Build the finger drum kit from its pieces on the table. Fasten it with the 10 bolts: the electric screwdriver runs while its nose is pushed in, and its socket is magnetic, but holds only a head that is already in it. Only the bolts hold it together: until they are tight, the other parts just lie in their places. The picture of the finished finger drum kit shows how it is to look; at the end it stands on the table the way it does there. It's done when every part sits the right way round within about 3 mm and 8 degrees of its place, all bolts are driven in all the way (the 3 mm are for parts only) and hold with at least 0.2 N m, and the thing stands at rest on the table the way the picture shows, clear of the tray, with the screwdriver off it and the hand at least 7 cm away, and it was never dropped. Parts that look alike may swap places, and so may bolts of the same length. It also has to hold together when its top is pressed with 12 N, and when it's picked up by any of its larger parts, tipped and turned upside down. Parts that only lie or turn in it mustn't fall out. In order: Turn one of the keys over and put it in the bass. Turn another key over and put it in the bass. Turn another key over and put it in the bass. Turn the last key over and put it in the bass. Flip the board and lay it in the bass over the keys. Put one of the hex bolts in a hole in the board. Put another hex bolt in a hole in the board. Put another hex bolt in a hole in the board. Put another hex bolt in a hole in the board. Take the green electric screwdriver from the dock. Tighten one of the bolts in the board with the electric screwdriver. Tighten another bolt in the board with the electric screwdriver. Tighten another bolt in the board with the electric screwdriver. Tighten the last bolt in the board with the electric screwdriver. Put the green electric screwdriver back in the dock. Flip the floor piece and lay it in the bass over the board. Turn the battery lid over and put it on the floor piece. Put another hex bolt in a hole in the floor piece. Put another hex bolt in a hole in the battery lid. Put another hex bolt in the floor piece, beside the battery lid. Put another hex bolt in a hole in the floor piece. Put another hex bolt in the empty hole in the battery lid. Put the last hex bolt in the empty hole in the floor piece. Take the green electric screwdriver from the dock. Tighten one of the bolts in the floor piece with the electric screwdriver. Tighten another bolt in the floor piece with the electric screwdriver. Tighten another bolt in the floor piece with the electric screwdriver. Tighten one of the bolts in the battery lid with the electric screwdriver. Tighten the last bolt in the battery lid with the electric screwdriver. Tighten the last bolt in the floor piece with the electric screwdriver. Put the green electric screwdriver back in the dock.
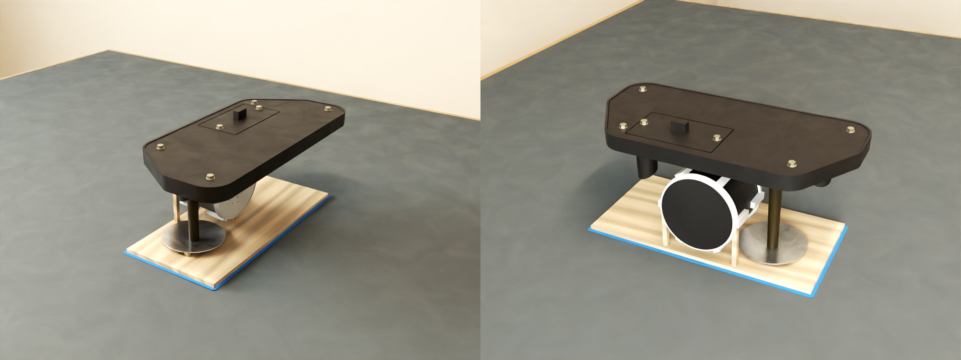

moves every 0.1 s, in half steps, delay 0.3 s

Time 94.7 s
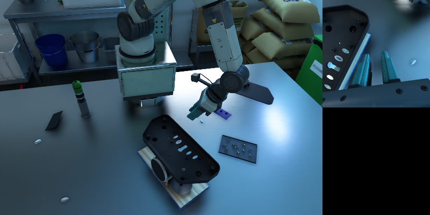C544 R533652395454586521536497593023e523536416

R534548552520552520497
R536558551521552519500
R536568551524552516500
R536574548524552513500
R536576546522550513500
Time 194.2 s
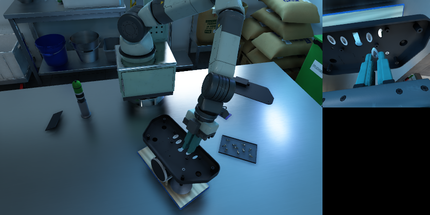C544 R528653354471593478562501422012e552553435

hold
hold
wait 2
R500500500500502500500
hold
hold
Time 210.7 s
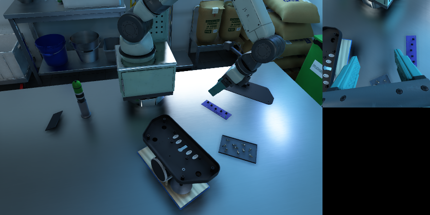C544 R555632409456585528558503582071e539533443

R523554546503442516500
R522566547501442517500e546550561
R522576547499442517500
R521584543497444515500
R522590542496448514500
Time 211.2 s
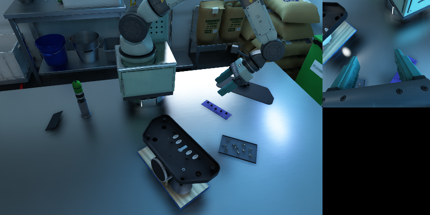C544 R562643423433574497499503600071e550542454

R522592542496450514500
R521590543495452512500
R520584538493456511500
R517572533495462510500
R511550522498472507500e506550547
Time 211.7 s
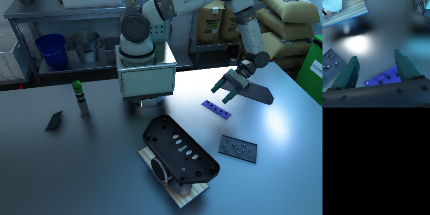C544 R568667435433563461451502587071e562561472

R508530512498484504500
R504514505
hold
R498500501502500499500
hold
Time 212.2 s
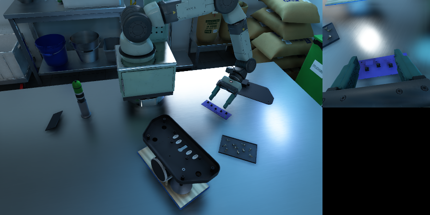C544 R571681441442557442429500571071e565578486

hold
hold
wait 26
R503510500
R503524500498500501500
R502530499
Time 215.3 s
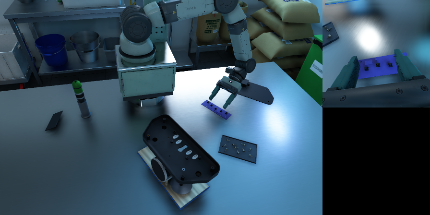C544 R571682442442557442429500571071e565578486

R502526499
R500518500
hold
hold
R500500500500500500460
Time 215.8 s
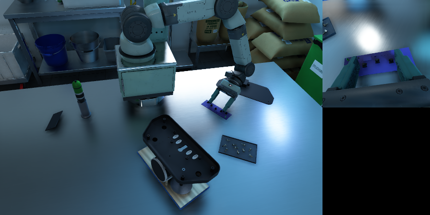C544 R572687442442556442429500571071e566583486

R500500500500500500460
R499500498500500500460
R499500498500500500490
R500500500500500500490
R500500500500500500490
hold
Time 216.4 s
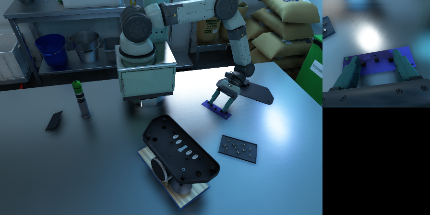C544 R572688442441556442429500571065e567584486

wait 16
R500496500
R500484500
R502480499508496494500
R503484497523490483500
R503490495535486476460
R505492493544484471460
R498502501492504506460
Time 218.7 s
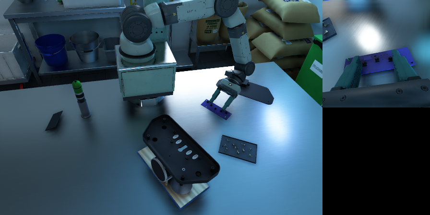C544 R572685441443559442429500570055e566580485

R497504503473510518460
R499504508485504510463
hold
R498502501
hold
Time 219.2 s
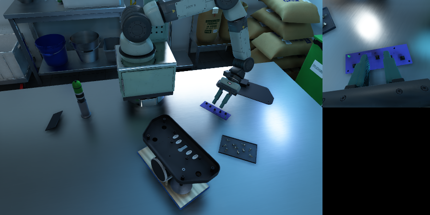C544 R572685441450568446426498567023e565573483

hold
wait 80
R500498500500500500516
R499494498498500501500
R496490498494498502540
R492488496490498506540
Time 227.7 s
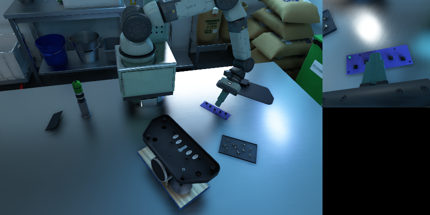C544 R572684441449567446426498567000e565573483

R489488496487498509540
R490492495487498509538
R495496497491498508500
R497498497
hold
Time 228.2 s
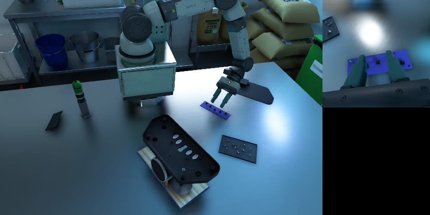C544 R570682440447561441425500566048e565574486

hold
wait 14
R501510502
R501524502
R501530502497500500500
R500528500
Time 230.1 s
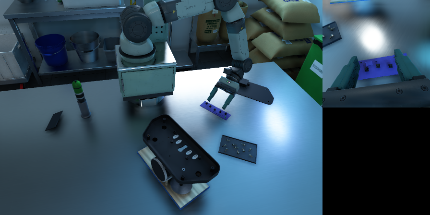C544 R569681440446557438425500566071e565576487

R499518498
hold
hold
R501502502502500499460
R501502502502500499460
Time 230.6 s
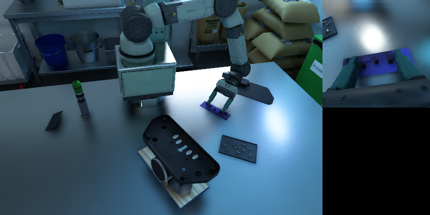C544 R569688440446556437425500566071e566582487

R500502500500500500460
R500502500500500500460
R500502500500500500490
R500502500500500500490
R500502500500500500490
